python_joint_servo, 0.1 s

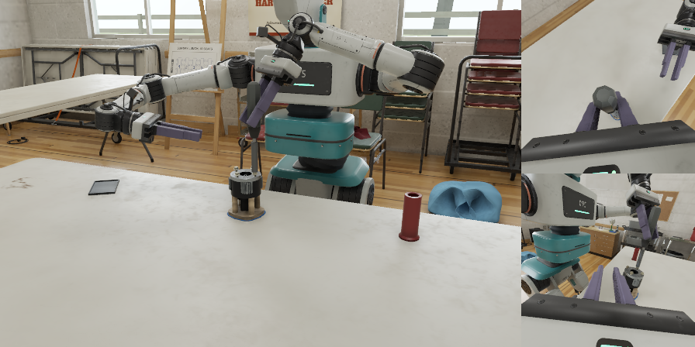R joints 68 64 -75 81 -20 95 -97, 389 -211 187, -37 91 -19, 93 38 0, 23. L joints 100 28 -71 114 81 -85 50, 458 -9 263, 46 -35 -81, -61 -79 0, 34. Torso joints 259. Base. Camera 1467 507 515, -85 -41 -33, -43 90 -1
right.servo_j([1.183, 1.116, -1.304, 1.417, -0.349, 1.652, -1.692])
right.gripper.move(0.023)
left.servo_j([1.748, 0.482, -1.245, 1.997, 1.413, -1.482, 0.875])
left.gripper.move(0.034)
torso.move(0.259)
base.move(0.000, 0.000, 0.000)

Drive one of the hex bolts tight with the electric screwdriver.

right.servo_j([1.184, 1.114, -1.304, 1.413, -0.349, 1.654, -1.691])
left.servo_j([1.733, 0.481, -1.259, 2.001, 1.401, -1.476, 0.877])
left.gripper.move(0.000)
